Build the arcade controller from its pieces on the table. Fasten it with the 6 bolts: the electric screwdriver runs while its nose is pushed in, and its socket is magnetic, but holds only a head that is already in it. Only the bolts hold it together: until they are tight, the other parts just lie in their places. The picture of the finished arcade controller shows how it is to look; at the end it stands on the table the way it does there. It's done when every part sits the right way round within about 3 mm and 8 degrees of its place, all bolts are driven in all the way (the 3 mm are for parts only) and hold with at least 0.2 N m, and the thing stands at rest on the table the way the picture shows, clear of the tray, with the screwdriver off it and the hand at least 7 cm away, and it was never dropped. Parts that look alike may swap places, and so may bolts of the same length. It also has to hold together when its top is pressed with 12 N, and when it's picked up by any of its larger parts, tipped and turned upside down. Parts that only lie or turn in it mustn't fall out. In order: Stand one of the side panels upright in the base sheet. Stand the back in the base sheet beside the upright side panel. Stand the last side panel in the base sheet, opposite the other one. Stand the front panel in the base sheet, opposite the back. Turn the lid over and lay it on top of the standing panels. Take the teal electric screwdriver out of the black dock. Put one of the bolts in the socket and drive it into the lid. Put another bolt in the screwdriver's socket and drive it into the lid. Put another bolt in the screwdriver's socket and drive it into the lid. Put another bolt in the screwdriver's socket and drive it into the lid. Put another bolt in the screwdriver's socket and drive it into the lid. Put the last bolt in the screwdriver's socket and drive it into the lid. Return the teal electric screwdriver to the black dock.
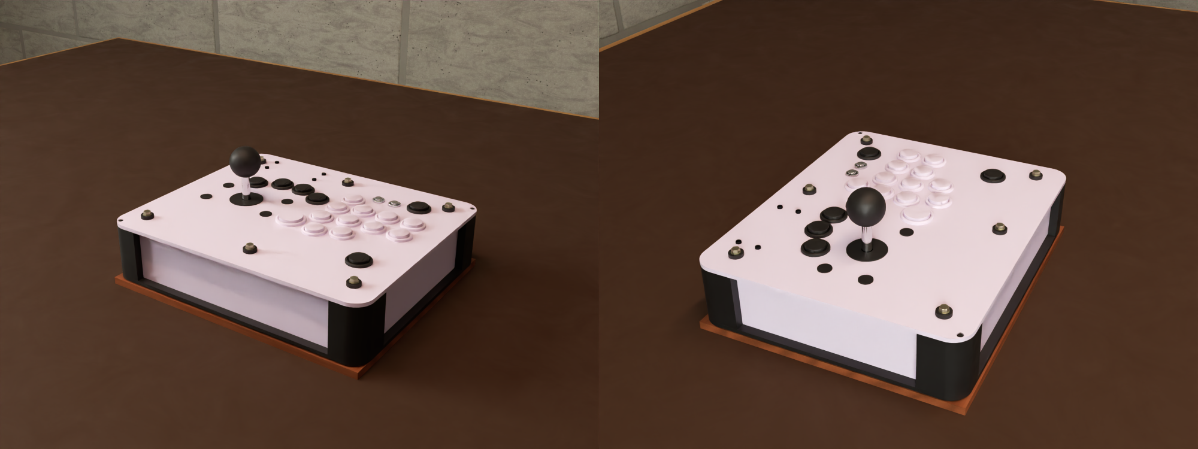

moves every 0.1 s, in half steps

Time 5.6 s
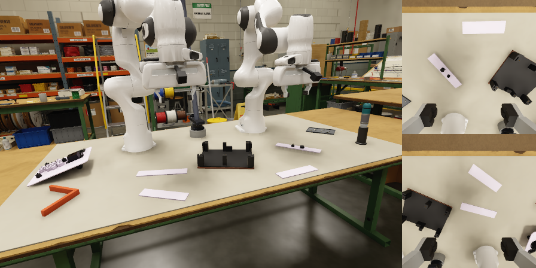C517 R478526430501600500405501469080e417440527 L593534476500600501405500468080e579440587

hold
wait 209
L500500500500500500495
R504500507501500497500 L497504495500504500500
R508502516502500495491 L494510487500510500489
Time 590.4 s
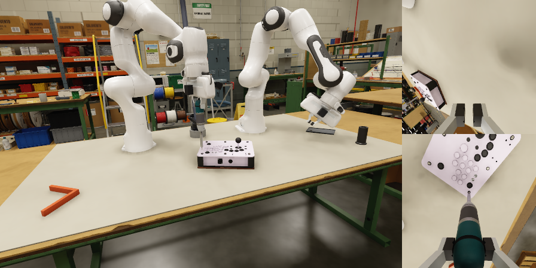C517 R496539471501600501547501412033e414439543 L638580535442581499580557479010e605446577

L547526586517474463500
L546526589515472463500
L546526589512472461500
L549526590511470459500
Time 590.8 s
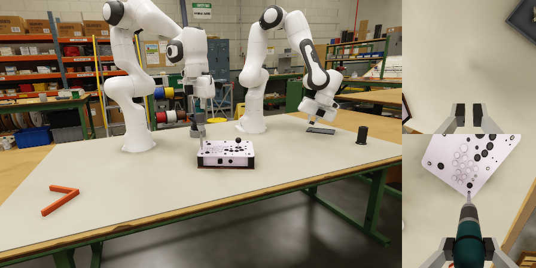C517 R496539471501600501547501412033e414439543 L648585554466594498594534503010e602443584

L549524585509472460500
L548520579506474463500
L542518566505476469500
L530516552505482473500
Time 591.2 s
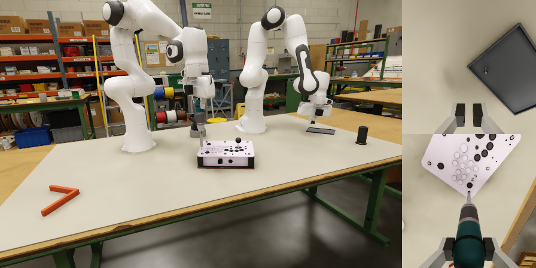C517 R496539471501600501547501412033e414439543 L658590571491600498597509523010e604444586

L520514537505488482500
L513508522501494488500
L505506511502498495500
hold
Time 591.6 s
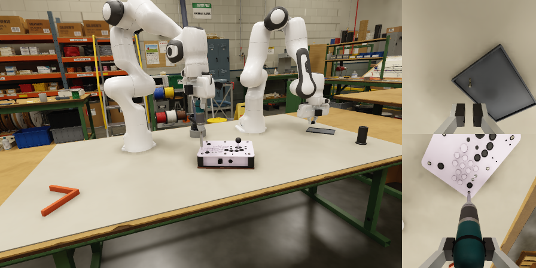C517 R496539471501600501547501412033e414439543 L661592576500600499596500529010e607445586

hold
hold
hold
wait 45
R500502500 L502504499
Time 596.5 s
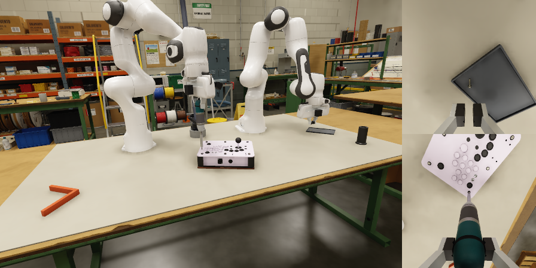C517 R496539471501600501547501412033e414439543 L661592576501600500596499529010e607445585

R500510500 L503512501
R500516500 L501522502
R500516500 L499534503e539522476
R498510501 L498536501
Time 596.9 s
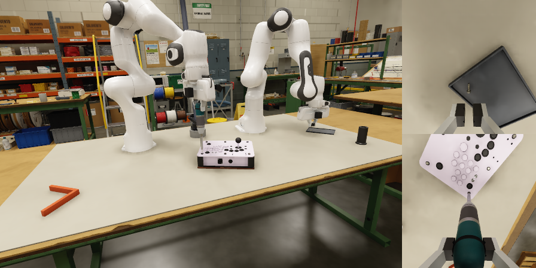C517 R496542471501600501547501412033e415439542 L661596576501600500596499529010e612448582

R500504500 L498528501500498500500e531520482
R500500500 L500516500
R500500500 L499508498
L500504500
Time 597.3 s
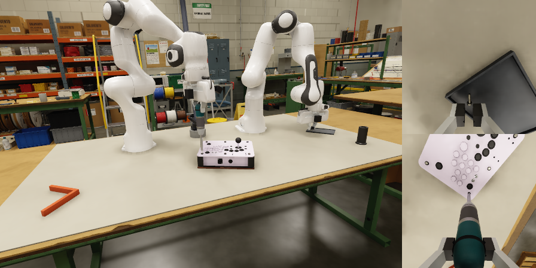C517 R496543471501600501547501412033e415439542 L661600576500600500595500530010e617451580

R500500500
L500502500
R501500502 L502502499
hold
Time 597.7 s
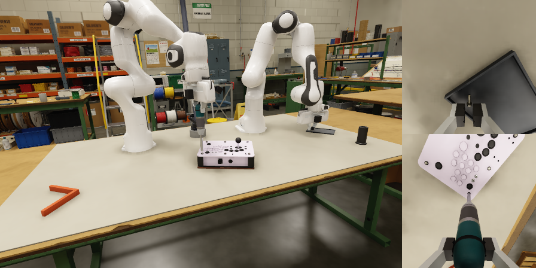C517 R496543471501600501547501412033e415439541 L661601576501600500595499530010e617451580

R500500500 L500502500
R500500500
L500504500
hold
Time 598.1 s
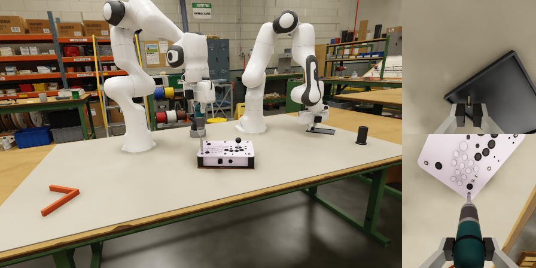C517 R496544472500600501547501412033e415439541 L661601576501600500595499530010e618451580

hold
L501500502
L503500501
L505502502
